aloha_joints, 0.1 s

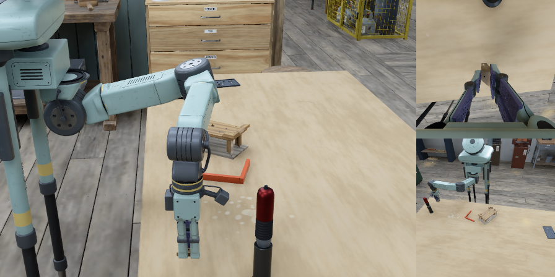R joints 2 106 92 100 75 85 -94, 538 -410 78, 1 -1 -100, -12 -99 0, 17. Torso joints 589. Base. Camera 517 -1359 760, 6 91 -41, 100 -7 0
[0.040, 1.841, 1.604, 1.739, 1.317, 1.491, -1.649, 0.14, 0.589, 0.000, 0.000, 0.000]

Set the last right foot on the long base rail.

[-0.090, 1.880, 1.563, 1.813, 1.266, 1.507, -1.772, 0.00, 0.588, 0.000, 0.000, 0.000]
